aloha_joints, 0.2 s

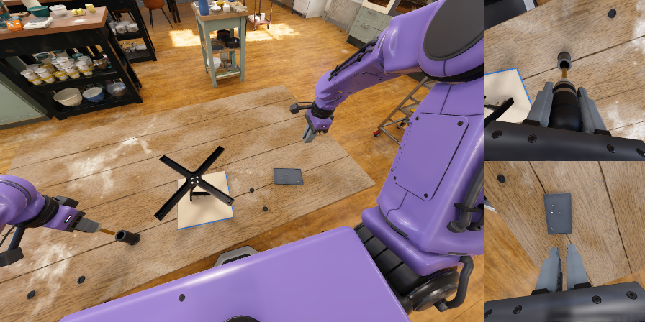R joints 154 6 -19 109 19 -52 91, 461 -380 282, 1 0 -100, 98 -17 1, 13. L joints 146 109 41 133 -51 -132 53, 343 390 257, 0 1 -100, 43 90 1, 34. Torso joints 808. Base. Camera 119 -19 752, 54 -15 -83, -27 -96 0
[2.545, 1.905, 0.711, 2.321, -0.885, -2.297, 0.922, 0.36, 2.681, 0.100, -0.325, 1.899, 0.325, -0.901, 1.582, 0.14, 0.808, 0.000, 0.000, 0.000]

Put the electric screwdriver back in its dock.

[2.551, 1.936, 0.647, 2.318, -0.979, -2.248, 0.874, 0.26, 2.681, 0.100, -0.326, 1.900, 0.325, -0.900, 1.582, 0.14, 0.808, 0.000, 0.000, 0.000]
